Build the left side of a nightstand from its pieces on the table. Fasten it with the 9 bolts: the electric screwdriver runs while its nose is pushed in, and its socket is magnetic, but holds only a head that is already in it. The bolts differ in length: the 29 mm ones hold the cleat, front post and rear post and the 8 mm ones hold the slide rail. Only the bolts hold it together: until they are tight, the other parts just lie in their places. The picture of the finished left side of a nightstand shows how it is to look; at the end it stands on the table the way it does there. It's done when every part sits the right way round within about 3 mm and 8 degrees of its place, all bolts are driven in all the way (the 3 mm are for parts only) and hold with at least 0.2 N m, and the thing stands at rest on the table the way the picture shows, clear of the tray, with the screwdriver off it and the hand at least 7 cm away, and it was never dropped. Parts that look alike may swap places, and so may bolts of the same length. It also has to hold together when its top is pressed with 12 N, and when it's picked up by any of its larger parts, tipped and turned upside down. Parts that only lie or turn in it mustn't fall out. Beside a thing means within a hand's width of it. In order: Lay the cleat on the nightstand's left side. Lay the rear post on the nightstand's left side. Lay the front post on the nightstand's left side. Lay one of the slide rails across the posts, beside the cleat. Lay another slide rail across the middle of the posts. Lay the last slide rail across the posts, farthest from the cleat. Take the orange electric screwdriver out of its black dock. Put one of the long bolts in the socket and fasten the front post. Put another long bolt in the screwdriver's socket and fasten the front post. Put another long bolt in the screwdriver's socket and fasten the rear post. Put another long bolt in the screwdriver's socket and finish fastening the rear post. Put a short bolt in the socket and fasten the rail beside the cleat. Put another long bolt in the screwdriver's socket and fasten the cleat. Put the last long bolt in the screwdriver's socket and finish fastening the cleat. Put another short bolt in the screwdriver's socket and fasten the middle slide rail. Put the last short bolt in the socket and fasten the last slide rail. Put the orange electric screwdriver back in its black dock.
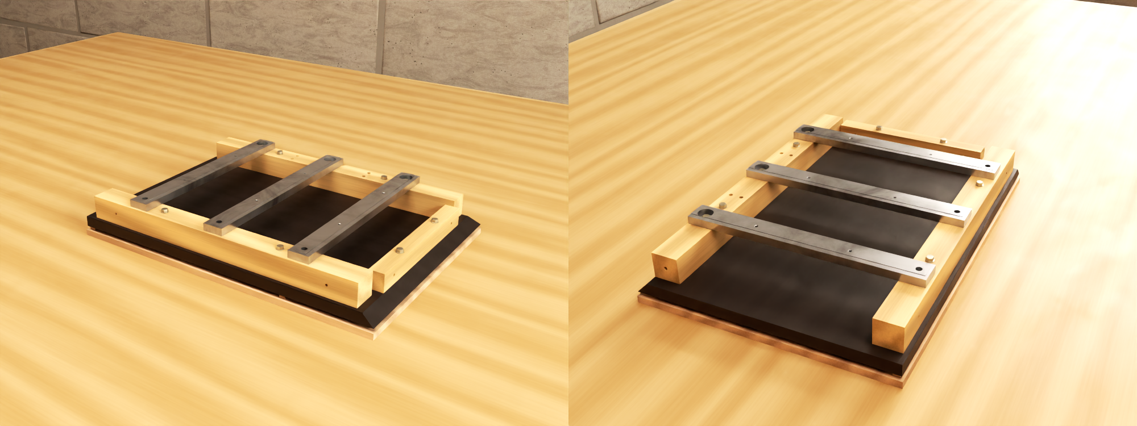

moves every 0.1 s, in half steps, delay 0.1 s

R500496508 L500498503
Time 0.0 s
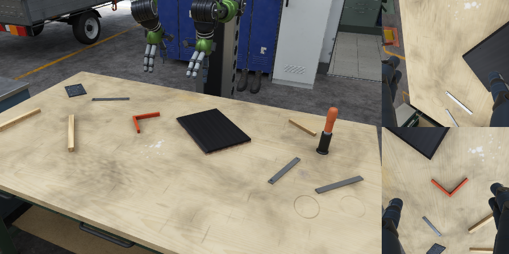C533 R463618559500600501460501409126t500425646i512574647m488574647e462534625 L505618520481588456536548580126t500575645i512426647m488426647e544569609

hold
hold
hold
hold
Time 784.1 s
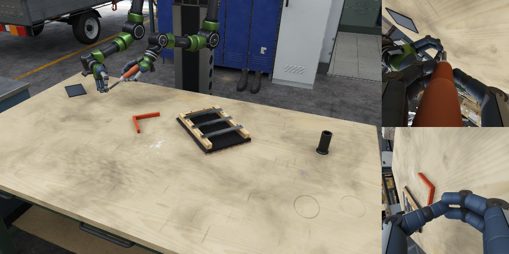C533 R392671602540562432453577542000t500496628i512504630m488504630e415625711 L419653604418557495535542416019t500516644i512480646m488481647e522628679

L493502501
L496502501
L496502501
L496502501
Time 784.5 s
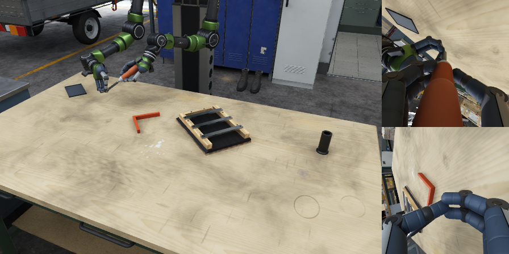C533 R392671602540562432453577542000t500496628i512504630m488505630e415625711 L417654605418557495535542416019t500516644i512480646m488481647e522627678

L496502501503498500500
Rt500502499m500497499 L499502501514490500500
Rt500503498m500496498 L500500503527482501500
Rt500502499m500497498 L501500501537474503500
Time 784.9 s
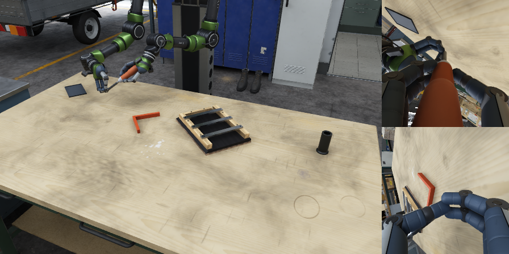C533 R392671602540562432453577542000t500497628i512504630m488505631e415625711 L417654605418557495537545418019t500516644i512480646m488481646e521627677

Rt500503499m500496498 L501500501542470503500
Rt500503498i500496498 L500500503545470503500
L500498503545470503500
Rt500503498 L501498504545470503500
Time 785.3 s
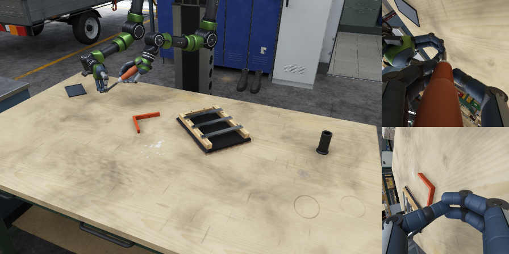C533 R392671602540562432453577542000t500497628i512504630m488504631e415625711 L417655605418557495547562437019t500517644i512480646m488481646e518626675

L503498503545468503500
Rt500501500i500498500m500499499 L503500503545468503500
Rt500503498i500496498m500496498 L503500503545470503500
Rm500497498 L503500503545470503500
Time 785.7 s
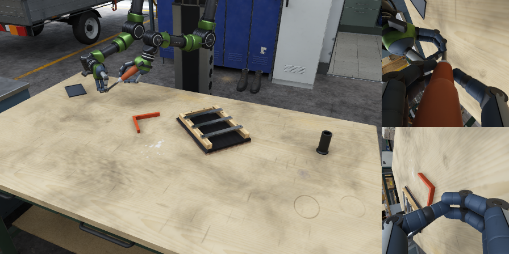C533 R392671602540562432453577542000t500497628i512504631m488504631e415625711 L417655605418557495555575463019t500517644i512480646m488481646e516625672

Rt500502499i500497498m500498498 L503498503545470503500
Ri500497499 L503500503544470501500
L503498503542470503500
Rm500497498 L501498501530478501500
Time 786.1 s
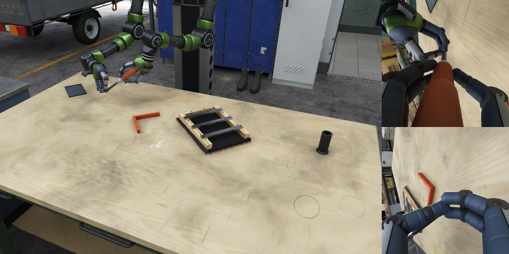C533 R392671602540562432453577542000t500497628i512504630m488504631e415625711 L417655605418557495557582492019t500517644i512480646m488481646e514624669

Rt500503498i500496498 L500498503516490501500
L501498501493506499500
Rt500502499i500497498 L501498501476518499500
L501498501463526497500
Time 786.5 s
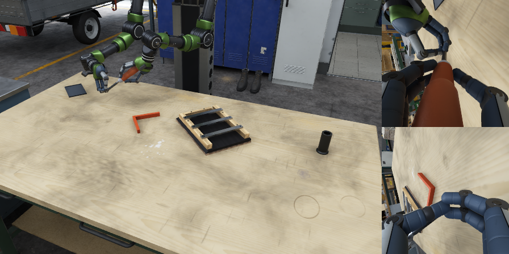C533 R392671602540562432453577542000t500497628i512504631m488504631e415625711 L417655605418557495557582500019t500517644i512480646m488481646e513624668

L501498501458528497500
Rt500503498i500496498 L501498501456530496500
Rm500496498 L501498501456530496500
L501498499456530496500
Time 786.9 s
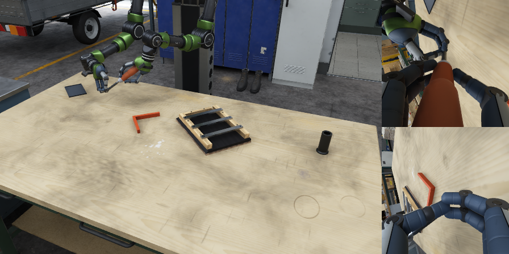C533 R392671602540562432453577542000t500497628i512504630m488504631e415625711 L417655605418557495556578473019t500517644i512480646m488481646e515625671

Rm500497498 L501496499455530497500
Rt500501500i500497499 L501496499455530497500
Rt500502499 L500496500455530497500
Rt500499501i500499500m500499500 L500496500455530497500
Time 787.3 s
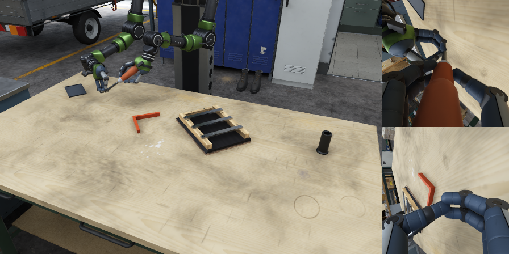C533 R392671602540562432453577542000t500497628i512504631m488504631e415625711 L417655605418557495550568446019t500517644i512480646m488481646e518626674

L500496500456530496500
Rm500499499 L500498500456530496500
Rt500499500i500499499 L500496503458530497500
L500496503467522499500
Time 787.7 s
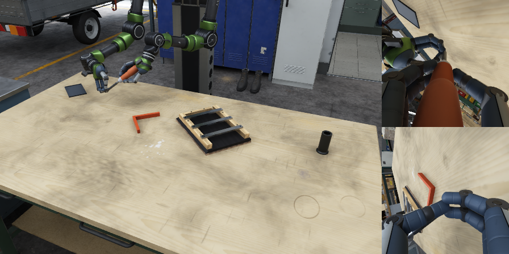C533 R392671602540562432453577542000t500497629i512504631m488505632e415625711 L417655604418558495540551424019t500517644i512480646m488481646e520627677

hold
Rt500505497i500495497m500495497 L501498501
hold
hold
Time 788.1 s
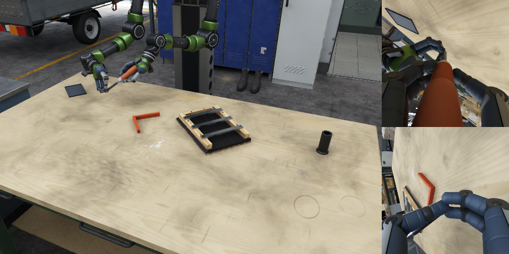C533 R392671602540562432453577542000t500497628i512504630m488504631e415625711 L417654605418558495534542416019t500517644i512480646m488481646e521627678

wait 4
Rt500503498i500496498m500497498
Rt500502499i500497499
R503500500
Rm500498499
R500500500t500501500i500497499
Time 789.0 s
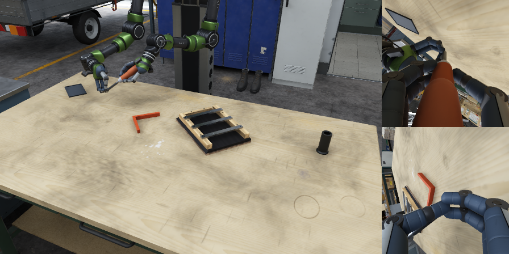C533 R392671602540562432453577542000t500497628i512504631m488504631e415624711 L417655605418557495534542416019t500517644i512480646m488481646e521627678

R499500501
R499502501
R496502501
R494504500
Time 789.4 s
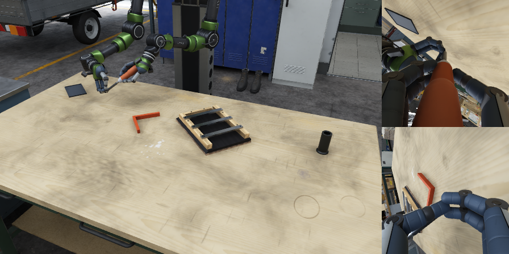C533 R392671602540562432453577542000t500497629i512504631m488504631e414624711 L417655605418557495535542416019t500517644i512480646m488481646e521627678

R492504500
R492504503
R492502511
R490500518t500498501i500501500m500501501
